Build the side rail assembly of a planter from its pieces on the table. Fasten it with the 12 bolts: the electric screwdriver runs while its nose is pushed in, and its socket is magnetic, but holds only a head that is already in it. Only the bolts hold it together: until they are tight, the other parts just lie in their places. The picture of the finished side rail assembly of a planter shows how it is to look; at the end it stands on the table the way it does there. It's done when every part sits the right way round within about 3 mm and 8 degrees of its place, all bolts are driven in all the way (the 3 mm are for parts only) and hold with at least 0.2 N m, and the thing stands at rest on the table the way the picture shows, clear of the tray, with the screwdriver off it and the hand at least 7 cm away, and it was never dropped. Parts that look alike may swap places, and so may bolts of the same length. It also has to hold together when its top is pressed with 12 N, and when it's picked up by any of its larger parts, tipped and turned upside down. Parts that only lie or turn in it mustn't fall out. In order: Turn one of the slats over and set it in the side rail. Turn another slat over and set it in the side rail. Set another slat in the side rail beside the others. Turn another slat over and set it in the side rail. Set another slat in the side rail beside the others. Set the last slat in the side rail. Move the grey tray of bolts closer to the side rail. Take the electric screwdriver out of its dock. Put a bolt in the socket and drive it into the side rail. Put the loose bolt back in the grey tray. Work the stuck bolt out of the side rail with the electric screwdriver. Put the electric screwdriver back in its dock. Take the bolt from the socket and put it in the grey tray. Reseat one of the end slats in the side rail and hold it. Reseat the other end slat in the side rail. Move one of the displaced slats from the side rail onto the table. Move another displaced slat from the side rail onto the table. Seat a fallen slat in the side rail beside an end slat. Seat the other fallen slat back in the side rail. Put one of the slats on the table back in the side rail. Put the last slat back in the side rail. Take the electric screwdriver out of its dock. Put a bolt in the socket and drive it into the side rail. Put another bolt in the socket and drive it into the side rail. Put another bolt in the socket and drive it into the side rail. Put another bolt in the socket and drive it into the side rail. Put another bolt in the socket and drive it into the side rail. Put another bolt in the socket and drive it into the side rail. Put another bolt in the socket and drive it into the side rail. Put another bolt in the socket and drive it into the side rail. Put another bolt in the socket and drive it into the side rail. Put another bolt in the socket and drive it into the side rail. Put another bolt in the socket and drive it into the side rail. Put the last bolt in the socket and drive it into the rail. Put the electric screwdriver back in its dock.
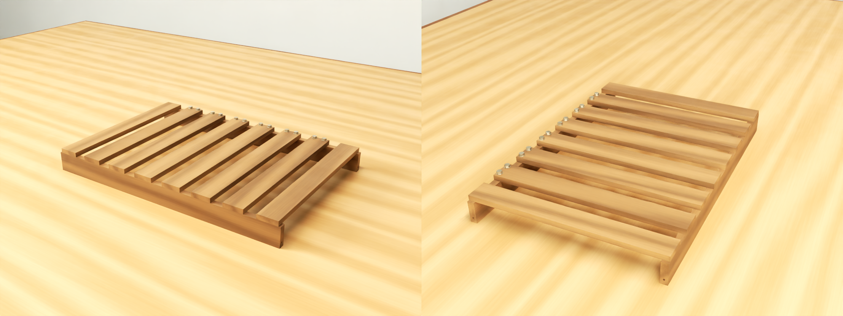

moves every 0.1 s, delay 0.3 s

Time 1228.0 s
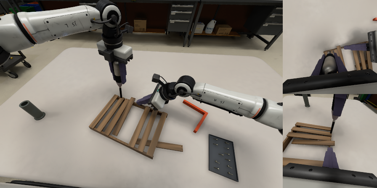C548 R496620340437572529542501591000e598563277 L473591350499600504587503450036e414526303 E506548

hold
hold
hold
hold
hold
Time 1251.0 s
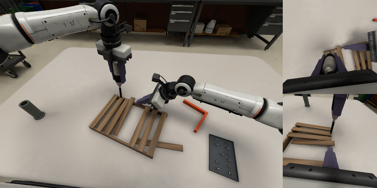C548 R496620340436572529542501591000e598562277 L473590350501600503587501450036e413526303 E506548

hold
L503496499497500493500
L504496498498500496500
L505496498500500499500e501495500
L505496498502500503500
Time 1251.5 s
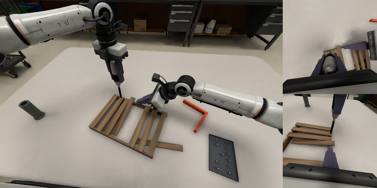C548 R495620340436571529542501591000e598563277 L471590350506600501586496449036e411527302 E506548

L504496498503499505500
L502496499503500505500
L501497500502500505500
L500497500501500503500
L498497501500501500500
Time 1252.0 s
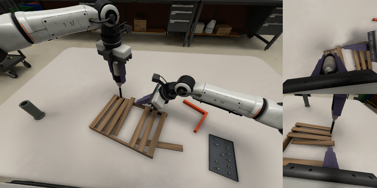C548 R496620340436572529542501591000e598563277 L473591350500600504587502450036e413525303 E506548

L498497501499501497500
L498496501498500494500
L498496501496500491500
L499496500496500490500
hold
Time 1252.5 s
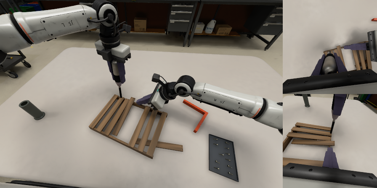C548 R495620340436572529542501591000e598563277 L472591350502600503586499450036e413526302 E506548

hold
L503496499498500496500
L504497498500500500500
L504497498501500503500
L504497499502499505500
